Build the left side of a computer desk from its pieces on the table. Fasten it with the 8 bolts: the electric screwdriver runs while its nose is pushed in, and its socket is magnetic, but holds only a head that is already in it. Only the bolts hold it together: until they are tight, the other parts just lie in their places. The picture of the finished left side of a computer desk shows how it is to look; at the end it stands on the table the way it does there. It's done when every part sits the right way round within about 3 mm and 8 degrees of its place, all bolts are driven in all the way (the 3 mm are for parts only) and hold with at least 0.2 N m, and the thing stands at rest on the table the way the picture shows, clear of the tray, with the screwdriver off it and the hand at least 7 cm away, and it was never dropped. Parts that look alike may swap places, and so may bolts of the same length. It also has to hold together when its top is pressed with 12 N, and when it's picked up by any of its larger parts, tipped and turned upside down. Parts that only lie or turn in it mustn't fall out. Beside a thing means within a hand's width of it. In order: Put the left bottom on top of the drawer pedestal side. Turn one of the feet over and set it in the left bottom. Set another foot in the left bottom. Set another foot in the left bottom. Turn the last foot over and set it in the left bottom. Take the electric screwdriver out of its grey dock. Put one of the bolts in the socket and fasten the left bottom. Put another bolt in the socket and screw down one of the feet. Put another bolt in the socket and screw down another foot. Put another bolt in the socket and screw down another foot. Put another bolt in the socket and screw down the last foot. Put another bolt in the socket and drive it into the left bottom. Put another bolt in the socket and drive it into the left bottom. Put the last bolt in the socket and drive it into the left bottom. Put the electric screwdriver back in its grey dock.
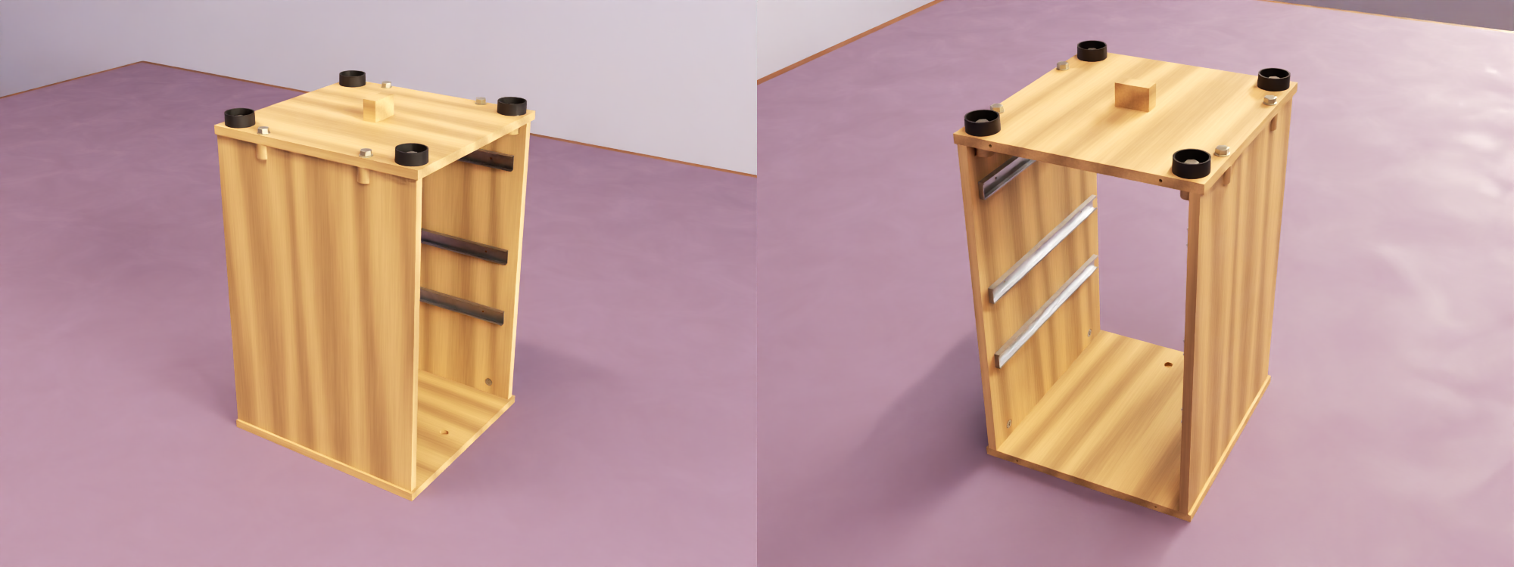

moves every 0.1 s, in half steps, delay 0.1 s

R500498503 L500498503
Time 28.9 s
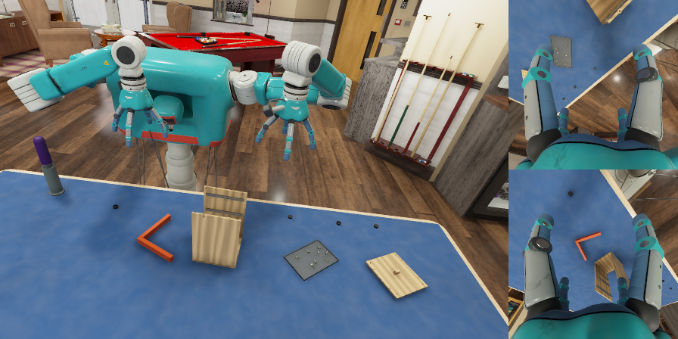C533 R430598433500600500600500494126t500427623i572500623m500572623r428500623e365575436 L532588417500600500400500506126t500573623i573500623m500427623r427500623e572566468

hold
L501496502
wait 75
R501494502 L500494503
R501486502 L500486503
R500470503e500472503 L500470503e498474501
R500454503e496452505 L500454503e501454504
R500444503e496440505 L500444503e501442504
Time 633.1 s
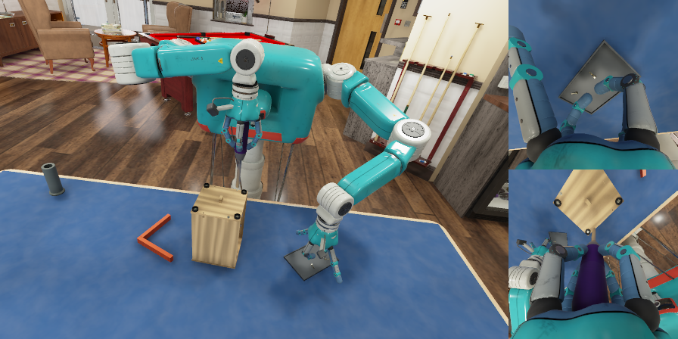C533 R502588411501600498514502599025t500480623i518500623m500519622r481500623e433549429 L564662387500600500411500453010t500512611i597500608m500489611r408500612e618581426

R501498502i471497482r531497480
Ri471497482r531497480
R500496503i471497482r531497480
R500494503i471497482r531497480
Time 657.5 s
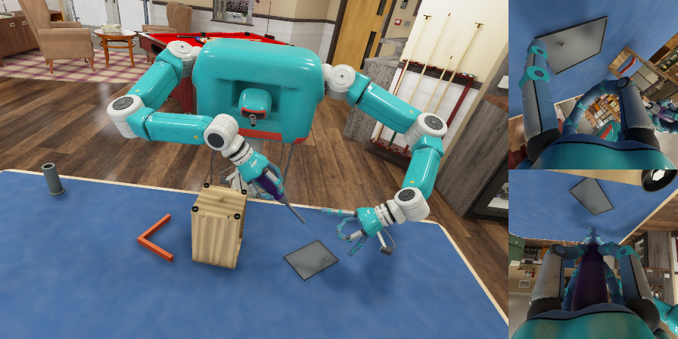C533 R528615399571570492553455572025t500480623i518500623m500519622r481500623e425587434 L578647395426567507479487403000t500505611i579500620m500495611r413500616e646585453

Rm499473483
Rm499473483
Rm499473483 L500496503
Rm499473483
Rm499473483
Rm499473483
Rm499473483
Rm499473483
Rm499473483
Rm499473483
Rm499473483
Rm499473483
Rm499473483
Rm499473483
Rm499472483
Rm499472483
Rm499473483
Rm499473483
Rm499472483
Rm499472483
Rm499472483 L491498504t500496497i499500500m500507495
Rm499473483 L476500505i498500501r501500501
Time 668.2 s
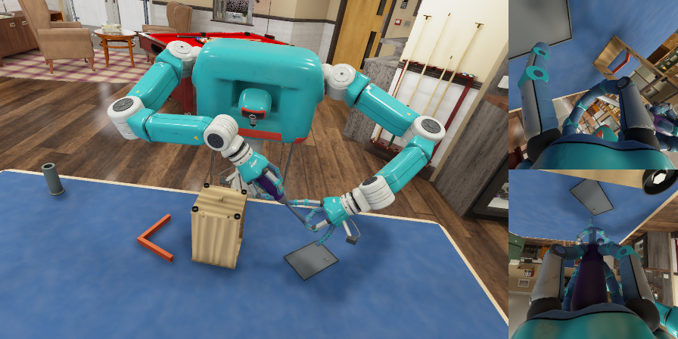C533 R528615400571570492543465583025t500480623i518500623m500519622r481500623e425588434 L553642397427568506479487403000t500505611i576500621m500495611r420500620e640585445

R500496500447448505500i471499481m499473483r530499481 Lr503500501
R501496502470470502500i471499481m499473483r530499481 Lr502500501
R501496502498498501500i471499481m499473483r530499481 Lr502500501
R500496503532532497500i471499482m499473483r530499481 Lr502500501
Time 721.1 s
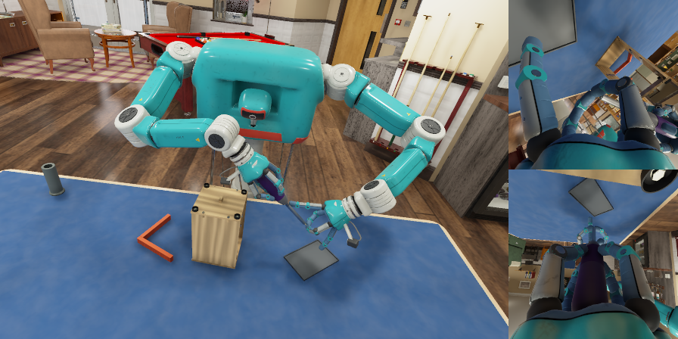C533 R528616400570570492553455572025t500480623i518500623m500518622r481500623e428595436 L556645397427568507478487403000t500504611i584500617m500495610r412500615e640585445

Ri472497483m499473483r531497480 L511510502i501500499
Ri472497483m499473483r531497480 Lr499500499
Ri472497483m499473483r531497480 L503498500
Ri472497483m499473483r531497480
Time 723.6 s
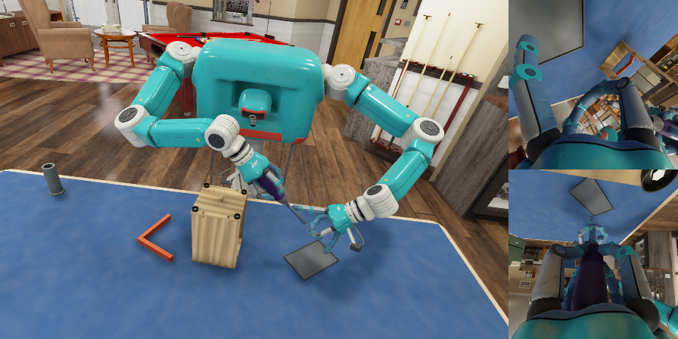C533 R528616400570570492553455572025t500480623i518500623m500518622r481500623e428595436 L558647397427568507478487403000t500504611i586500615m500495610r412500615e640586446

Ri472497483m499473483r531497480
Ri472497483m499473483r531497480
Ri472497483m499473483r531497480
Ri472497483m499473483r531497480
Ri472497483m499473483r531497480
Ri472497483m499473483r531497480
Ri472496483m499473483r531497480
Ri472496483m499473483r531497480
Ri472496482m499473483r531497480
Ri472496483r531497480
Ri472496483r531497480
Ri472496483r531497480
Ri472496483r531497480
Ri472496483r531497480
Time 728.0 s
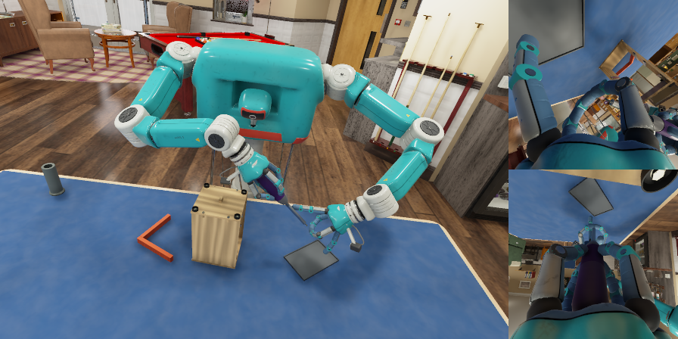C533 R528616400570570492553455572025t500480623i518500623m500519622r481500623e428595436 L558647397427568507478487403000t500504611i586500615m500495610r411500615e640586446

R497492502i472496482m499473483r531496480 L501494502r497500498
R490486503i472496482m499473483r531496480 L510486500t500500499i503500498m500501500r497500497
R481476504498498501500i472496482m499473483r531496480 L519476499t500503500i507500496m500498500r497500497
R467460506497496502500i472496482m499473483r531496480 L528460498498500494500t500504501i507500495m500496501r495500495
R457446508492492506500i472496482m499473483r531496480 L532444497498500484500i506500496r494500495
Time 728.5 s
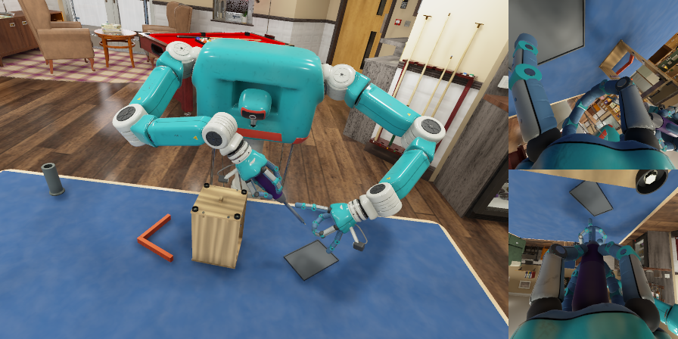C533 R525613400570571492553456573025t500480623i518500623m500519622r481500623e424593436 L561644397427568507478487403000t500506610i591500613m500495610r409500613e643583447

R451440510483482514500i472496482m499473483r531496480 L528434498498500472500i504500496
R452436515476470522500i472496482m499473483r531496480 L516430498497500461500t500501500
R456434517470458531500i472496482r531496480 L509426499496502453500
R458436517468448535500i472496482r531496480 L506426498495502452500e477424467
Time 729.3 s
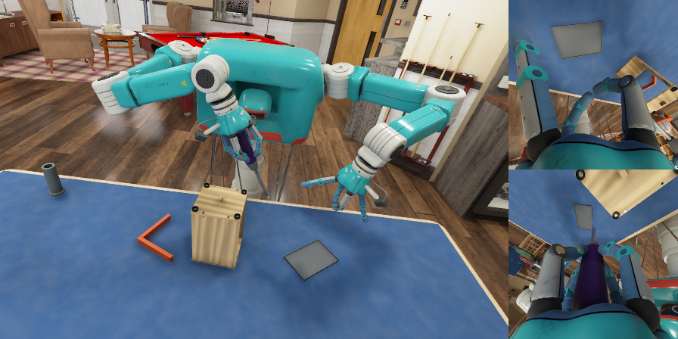C533 R506591405544590496512499599025t500480623i518500623m500519622r481500623e419568431 L568618394475597502473495404004t500509611i592500612m500491611r403500608e638556438

R453458521484440533500i472496482r531496480 L502452499498500470500i502500498
R449466521489440533500i472496482r531496480e497448502 L503468500498500480500i502500498
R449470521492440530500i472496482r531496480e489434508 Le491488494
R452476522494444529500i472496482r531496480e483426514 L500494503
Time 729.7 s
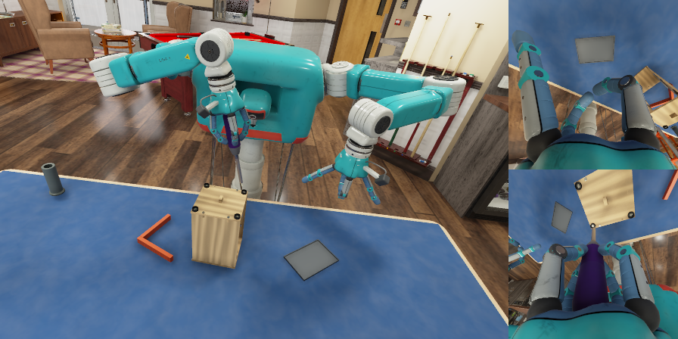C533 R494582410518598499460508591025t500480623i518500623m500519622r481500623e419552431 L570607393500600500472500404004t500509611i590500613m500491611r403500608e631548433

R459492519497456524500i472496482r531496480e489452513
R472496512499468516500i472496482r531496480e491470509
R486504508501482509500i472496482r531496480e495482506
R495504503i472496482r531496480
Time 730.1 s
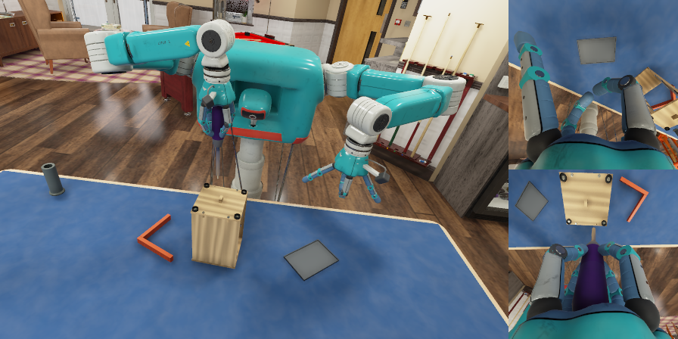C533 R486581413504600501436502576025t500480623i518500623m500519622r481500623e417546433 L570608394500600500472500404004t500509611i590500614m500491611r403500608e631549433

R500502503500498500500i472496482r531496480
R500496503i472496482r531496480
Ri472496482r531496480
Ri472496482r531496480
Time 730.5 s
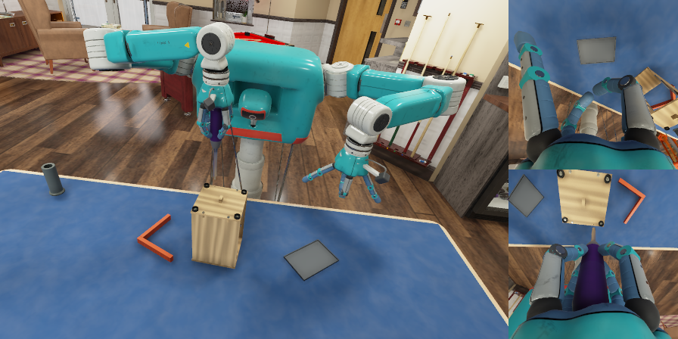C533 R486582413502600501433501574025t500480623i518500623m500519622r481500623e417545434 L570608394500600500472500404004t500509611i590500614m500491611r403500608e631549433

Ri472496482r531496480
Ri472496482r531496480
Ri472496482r531496480
Ri472496482r531496480
Ri472496482r531496480
Ri472496482r531496480
Ri472496482r531496480
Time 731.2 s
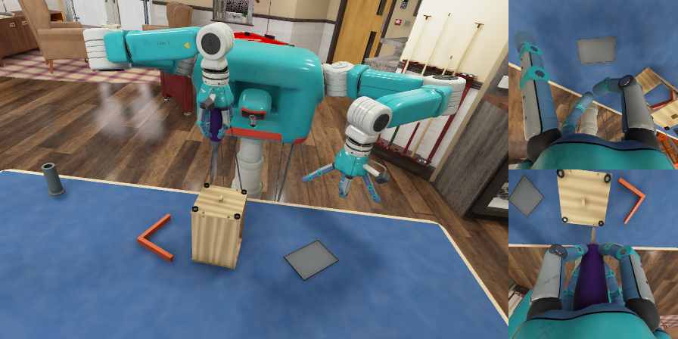C533 R486582413502600501433501574025t500480623i518500623m500519622r481500623e417545434 L570608394499600500472500404004t500509611i590500614m500491611r403500608e631549433

Ri472496482r531496480
Ri472496482r531496480
Ri472496482r531496480
Ri472496482r531496480
Ri472496482r531496480
Ri472496482r531496480
Ri472496482r531496480
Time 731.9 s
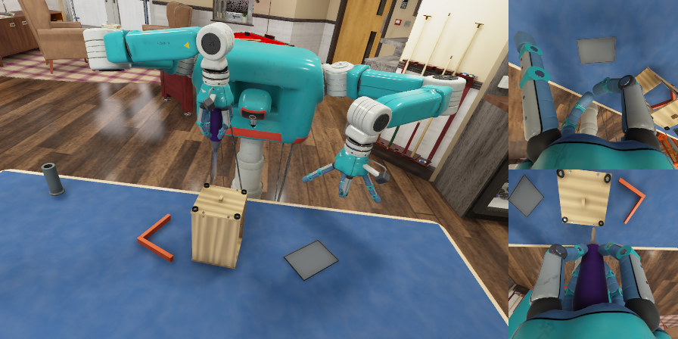C533 R486582413502600501433501574025t500480623i518500623m500519622r481500623e417545434 L570608394499600500472500404004t500509611i590500614m500491611r403500608e631549433

Ri472496482r531496480
R501496502i472496482r531496480
R501498502i472496482r531496480
R501504502i472496482r531496480
R500510500i472496482r531496480e500500500
R502512499i472496482r531496480
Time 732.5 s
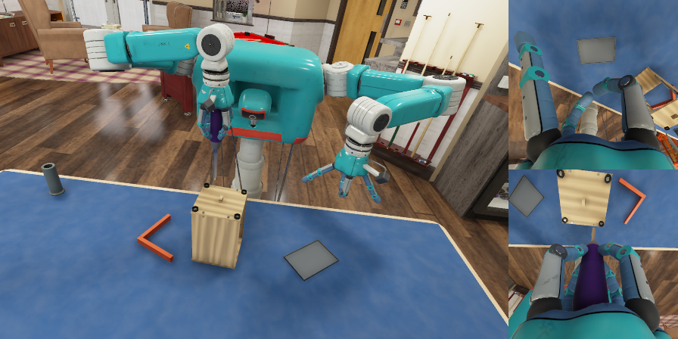C533 R486583413502600501433501574025t500480623i518500623m500519622r481500623e417545434 L570608394499600500472500404004t500509611i590500614m500491611r403500608e631549433

R502510499i472496482r531496480
R501510502i472496482r531496480
R500508503i472496482r531496480
R500506503i472496482r531496480
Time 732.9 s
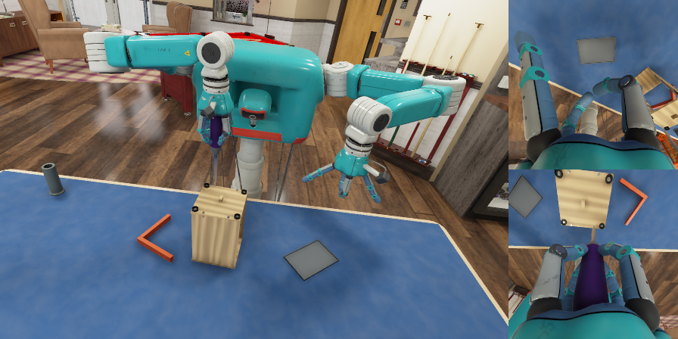C533 R486587413502600501433501574025t500480623i518500623m500519622r481500623e417547433 L570608394499600500472500404004t500509611i590500614m500491611r403500608e631549433

R500504503i472496482r531496480
R501502502i472496482r531496480
Ri472496482r531496480
Ri472496483r531496481
Ri472496483r531496481
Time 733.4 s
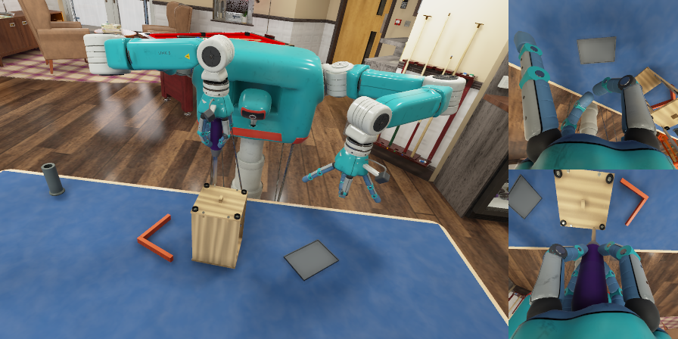C533 R486588412503600501433501574025t500480623i518500623m500519622r481500623e417547433 L570608394499600500472500404004t500509611i590500614m500491611r403500608e631549433

Ri472496483r531496481
Ri472496483r531496481
Ri472496483r531496481
Ri472496483r531496481
Ri472496483r531496481
Ri472496483r531496481
R500502503i472496483r531496481
R500504503i472496483r531496481
R498508501i472495483r531496481
Ri472495483r531496481
R499506498i472495483r531496481
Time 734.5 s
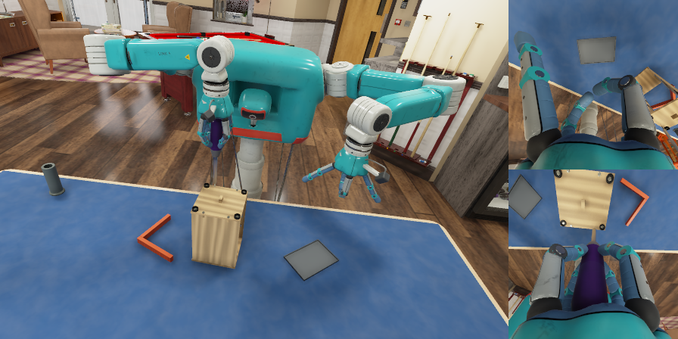C533 R486589412503600501433501574025t500480623i518500623m500519622r481500623e416548433 L570608394499600500472500404004t500509611i590500614m500491611r403500608e631549433

R502502499i472495482r531496480
R502496503i472495483r531496481
R502496506i472495483r531496481
Ri472495483r531496481
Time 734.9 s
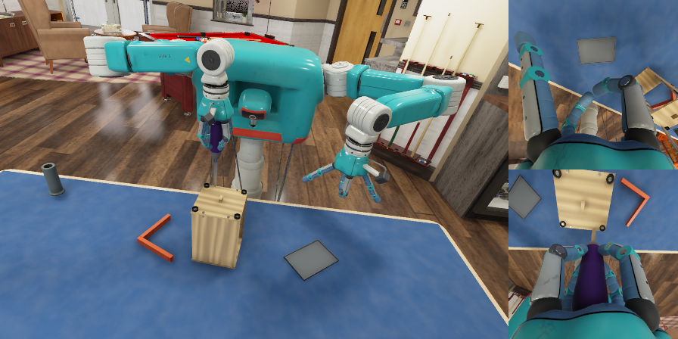C533 R486590412502600501433501574025t500480623i518500623m500519622r481500623e417548433 L570608394499600500472500404004t500509611i590500614m500491611r403500608e631549433

R499496506i472495483r531496481
R498496504i472495483r531496481
R497496502i472495483r531496480
Ri472495483m499474483r531496480
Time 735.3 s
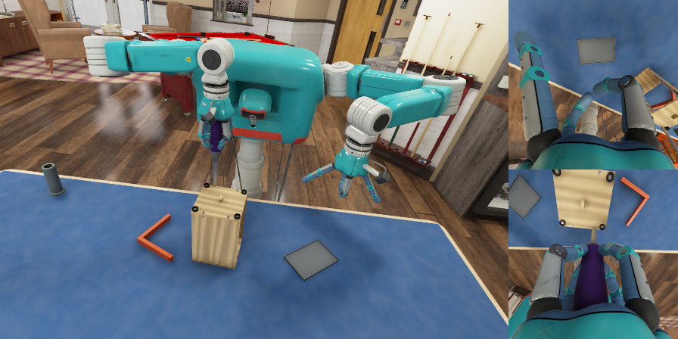C533 R486590413502600501433501574025t500480623i518500623m500519622r481500623e416548433 L570608394499600500472500404004t500509611i590500614m500491611r403500608e631549433

R498496501i472495483r531496480
R499496498i472495483r531496481
R500496500t500520489i472495483r531496480
R502496503i472495483r531496480
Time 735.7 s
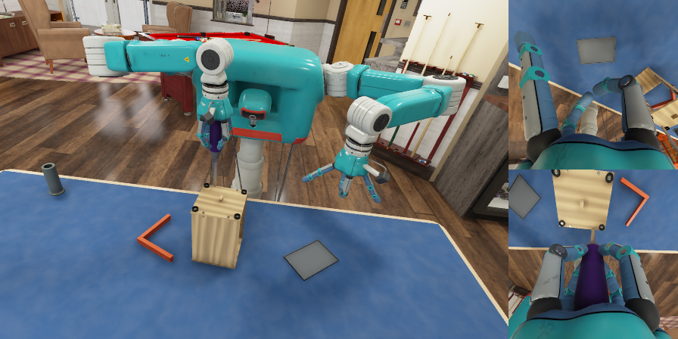C533 R486590412503600501433501574025t500480623i518500623m500519622r481500623e416548433 L570608394499600500472500404004t500509611i590500614m500491611r403500608e631549433

R502496503i472495483r531496481
Rt500519490i472495483r531496481
Ri472495483r531496480
Ri472495483r531496480
Rt500520489i472495483r531496480
Ri472495483r531496480
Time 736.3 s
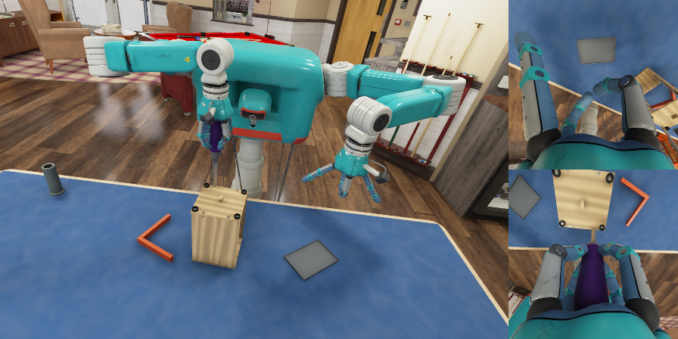C533 R486590412502600501433501574025t500480623i518500623m500519622r481500623e416548433 L570608394499600500472500404004t500509611i590500614m500491611r403500608e631549433

Ri472495483r531496480
Ri472495483r531496481
Rt500519490i472495483r531496481
Ri472495483r531496480
Rt500520489i472495483r531495480
Ri472495483r531495480
Ri472495483r531495480
R501494502t500519490i472495483r531495480
R501496502i472495483r531495480
R500500503t500520489i472495483r531495480
R500504503i472495483r531495480
R500506503t500519490i472495483m499474484r531495480
R500508500i472495483m499474484r531495480
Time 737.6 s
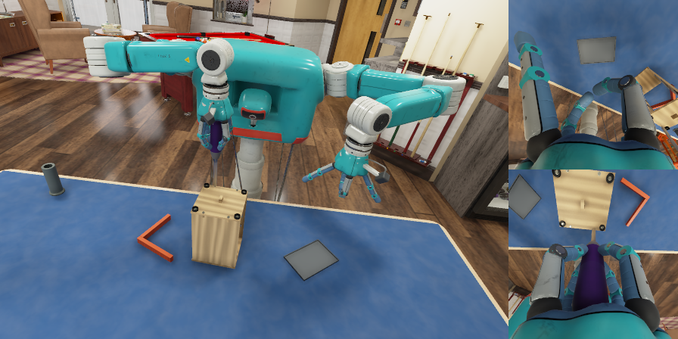C533 R486591413503600501433501574025t500480623i518500623m500519622r481500623e416549433 L570608394499600500472500404004t500509611i590500614m500491611r403500608e631549433

Ri472495483m499474484r531495480
Ri472495483m499474484r531495481
R501504502i472495483m499474484r531495481
R502504503i472495483m499474484r531495481
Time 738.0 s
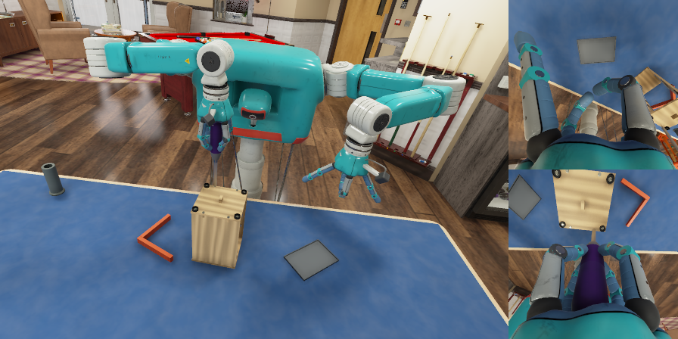C533 R486591412503600501433501574025t500480623i518500623m500519622r481500623e416549433 L570608394499600500472500404004t500509611i590500614m500491611r403500608e631549433

R501504504i472495483m499474484r531495481
R499504506i472495483m499474484r531495480
R496504505i472495483m499474484r531495480
Ri472495483m499474484r531495481
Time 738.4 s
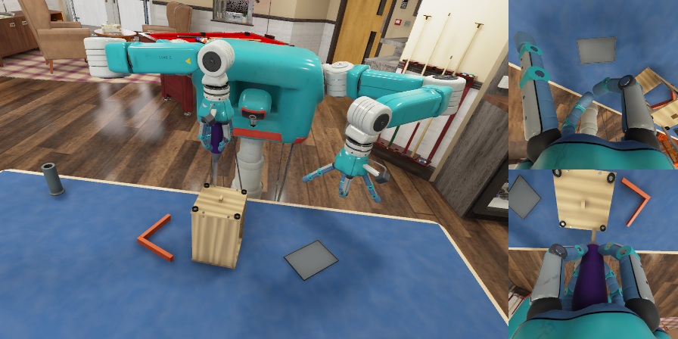C533 R486591413503600501433501574025t500480623i518500623m500519622r481500623e416549433 L570608394499600500472500404004t500509611i590500614m500491611r403500608e631549433

R497504502i472495483m499474484r531495480
R496504501i472495483m499474484r531495480
R497504500i472495483m499474484r531495480
Ri472495483m499474484r531495481
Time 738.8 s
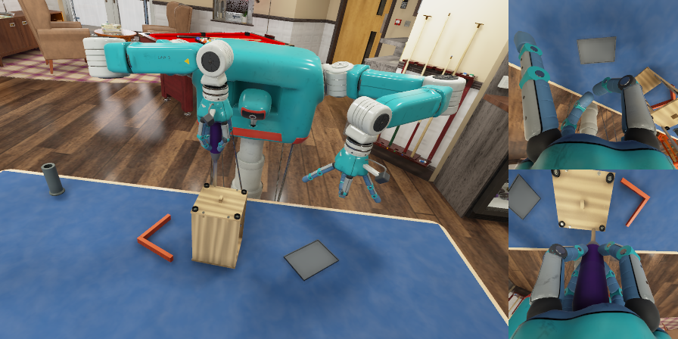C533 R486591413503600501433501574025t500480623i518500623m500519622r481500623e416549433 L570608394499600500472500404004t500509611i590500614m500491611r403500608e631549433

R501508502i472495483m499474484r531495481
R502510503i472495483m499474484r531495481
R500512503i472495483m499474484r531495481
R499512506498500501500i472495483m499474484r531495480
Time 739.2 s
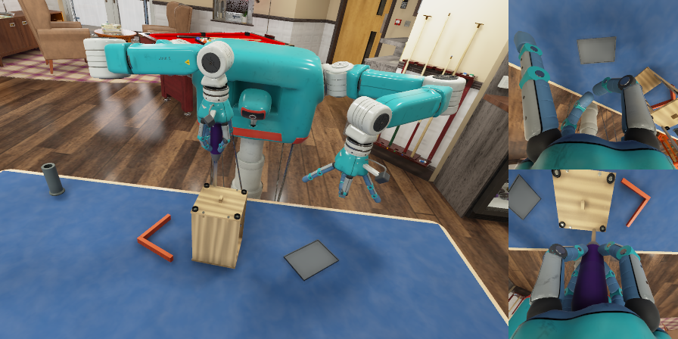C533 R486592412503600500433502574025t500480623i518500623m500519622r481500623e416549433 L570608394499600500472500404004t500509611i590500614m500491611r403500608e631549433

R499512508497500502500i472495483m499474484r531495480
R500514510495500503500i472495483m499474484r531495480
R500514510494500502500i472495483m499474484r530495480
R498516511496500501500i472495483r530495480
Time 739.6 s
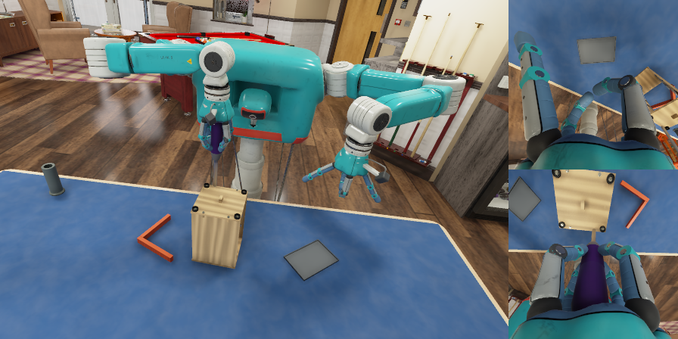C533 R486592414502600496433504574025t500480623i518500623m500519622r481500623e416549433 L570608394499600500472500404004t500509611i590500614m500491611r403500608e631549433

R500516510496502501500i472495483r530495481
R500516510494500502500t500520489i471500482m500474485r530500482
R500516510494500502500
R499516508497500502500
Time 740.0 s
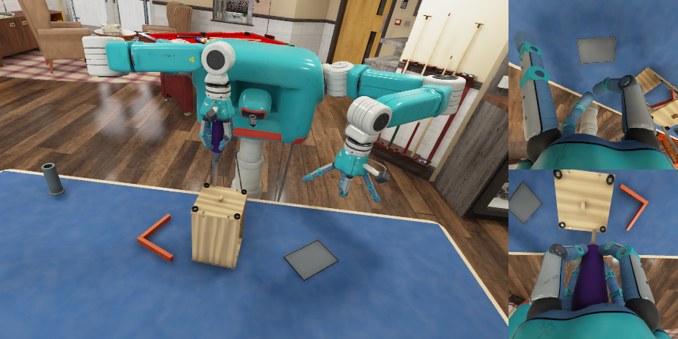C533 R487592416502600491433508574025t500480623i518500623m500519622r481500623e415548434 L570608394499600500472500404004t500509611i590500614m500491611r403500608e631549433

hold
R498516501
hold
hold
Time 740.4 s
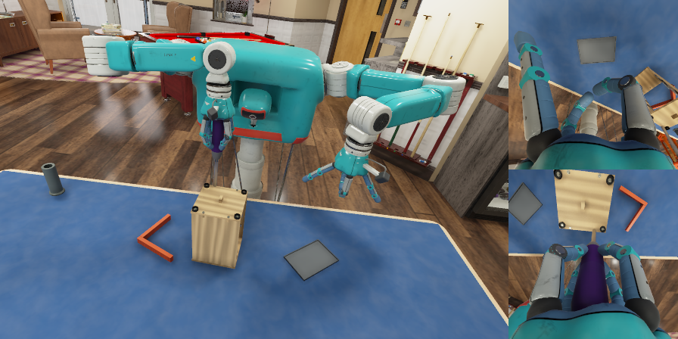C533 R487592416501599490433509574025t500480623i518500623m500519622r481500623e415548434 L570608394499600500472500404004t500509611i590500614m500491611r403500608e631549433

hold
hold
hold
hold
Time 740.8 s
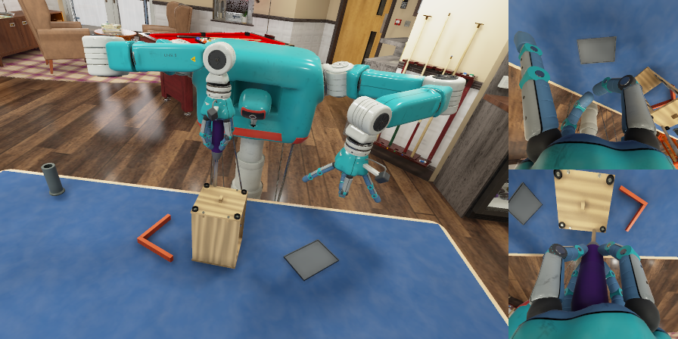C533 R487593416501599490433509574025t500480623i518500623m500519622r481500623e415548434 L570608394499600500472500404004t500509611i590500614m500491611r403500608e631549433

hold
hold
hold
hold
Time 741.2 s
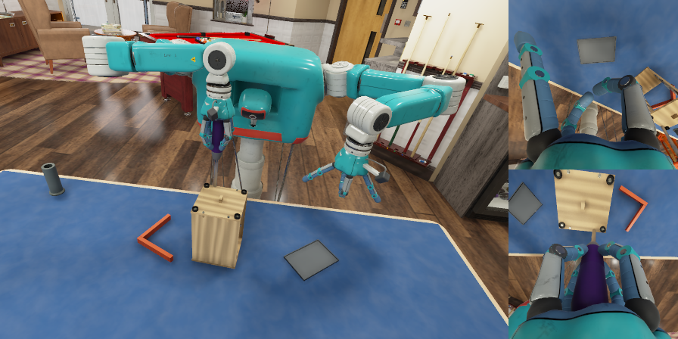C533 R487593416501599490432508573025t500480623i518500623m500519622r481500623e415548434 L570608394499600500472500404004t500509611i590500614m500491611r403500608e631549433

hold
hold
hold
hold
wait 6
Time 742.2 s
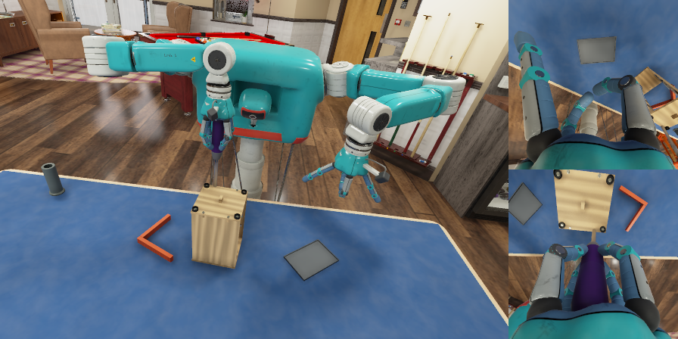C533 R487593416501599490433509574025t500480623i518500623m500519622r481500623e415548434 L570608394499600500472500404004t500509611i590500614m500491611r403500608e631549433

hold
hold
hold
hold
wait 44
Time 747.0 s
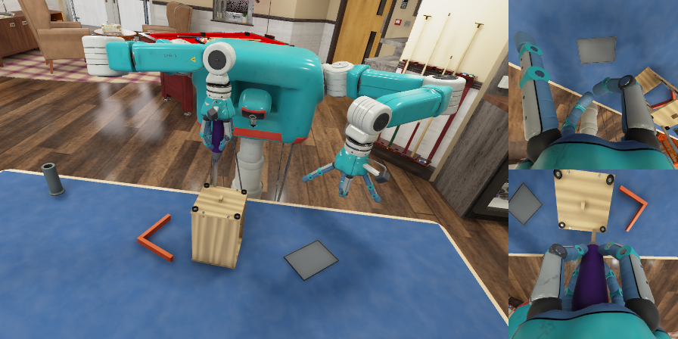C533 R487593416501599490433509574025t500480623i518500623m500519622r481500623e415548434 L570608394499600500472500404004t500509611i590500614m500491611r403500608e631549433

hold
hold
hold
hold
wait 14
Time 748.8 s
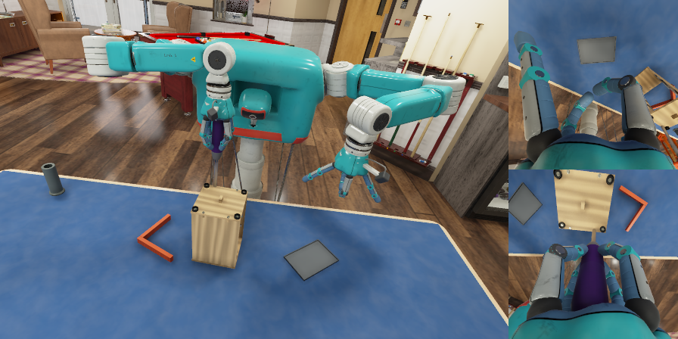C533 R487593416501599490433509574025t500480623i518500623m500519622r481500623e415548434 L570608394499600500472500404004t500509611i590500614m500491611r403500608e631549433

hold
hold
hold
hold
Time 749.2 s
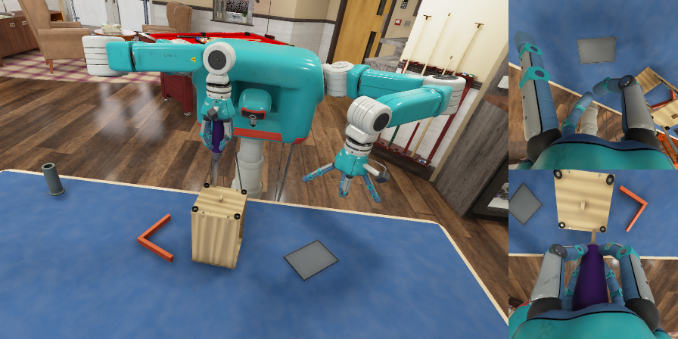C533 R487593416501599490433509574025t500480623i518500623m500519622r481500623e415548434 L570608394499600500472500404004t500509611i590500614m500491611r403500608e631549433

hold
R497512500 L492496503501498502500
R497508500506500501500 L480496509502498503500
R493504497506500498500 L459494522505498507500
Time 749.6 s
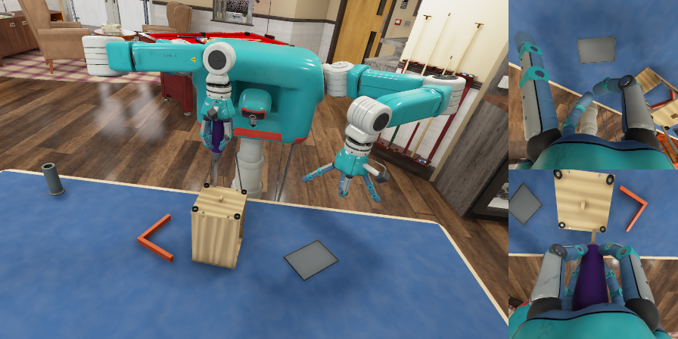C533 R487593416501600490433508574025t500480623i518500623m500519622r481500623e415549434 L569608394499600501473500404004t500509611i590500614m500491611r403500608e630549432

R488498494507500493500 L437492535508496511500
R478496496504500485500 L424492544510494515500
R467500501501500477500 L417490549512494516500
R459504507498498470500 L411490551513494515500
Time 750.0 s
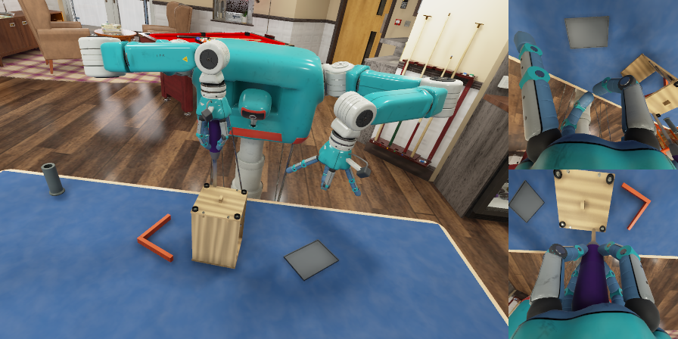C533 R484592415507600494433510574025t500480623i518500623m500519622r481500623e411550435 L557607401491599506476503403004t500509611i590500614m500491611r403500608e626550430

R454508511495498465500e407534559 L409490552513492515500e457502474
R453514514492500464500 L414490548510492515500
R456516517490500465500 L420490547510494515500
R464514515490500473500 L435490536511496512500
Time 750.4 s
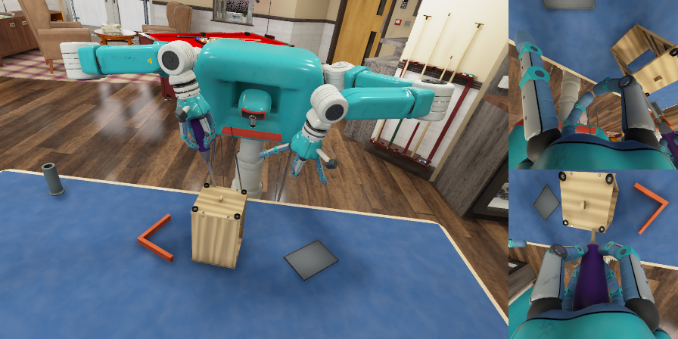C533 R475593417534593489439531573025t500480623i518500623m500519622r481500623e388559451 L535605413479597514480510402004t500509611i590500614m500491611r403500608e616552423

R476510512493500480500 L454492525509498509500
R487500506496500488500 L476496512503498505500
R495492503m500473484 L493498505
R495480503
